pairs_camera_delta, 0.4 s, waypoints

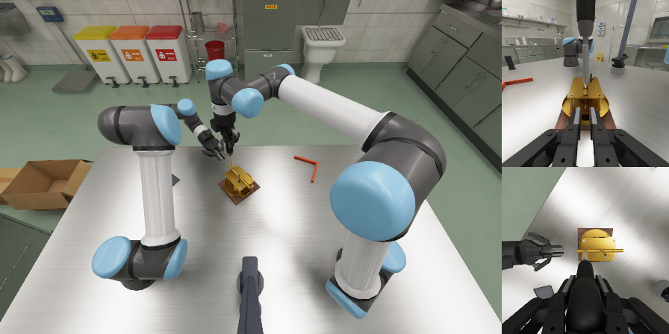R -89 -107 779, 1 60 80, 64 61 -46, 35. L -151 -57 974, 63 72 -29, -77 51 -38, 12. Camera 856, 0 -60 -80

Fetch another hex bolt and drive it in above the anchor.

R: position x=+0 y=+3 z=+5 rotation rx=-0.7 ry=-0.2 rz=+0.1 grip=-10 | L: position x=+0 y=+0 z=+0 rotation rx=+0.3 ry=-0.3 rz=+0.2
